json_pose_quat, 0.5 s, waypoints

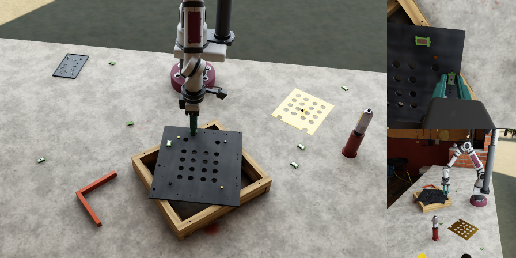R 324 51 83, -1 0 -100, -100 -3 1, 20. Camera 1135 170 966, -67 -10 -73, -15 99 0
{"arm": {"position": [0.324, 0.051, 0.083], "rotation": [0.002, 0.719, -0.695, -0.004], "gripper": 0.020}}

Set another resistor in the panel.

{"arm": {"position": [0.324, 0.051, 0.096], "rotation": [0.002, 0.715, -0.699, -0.003]}}
